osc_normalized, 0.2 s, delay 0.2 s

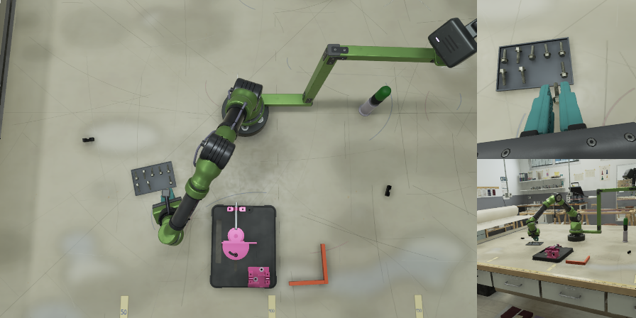R 301 -264 66, -60 -19 -78, -29 96 -1, 14. Camera 417 -34 1364, -18 1 -98, 0 100 1

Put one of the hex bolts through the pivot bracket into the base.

[0.192, 0.235, 0.042, 0.058, -0.216, -0.011, 1.00]
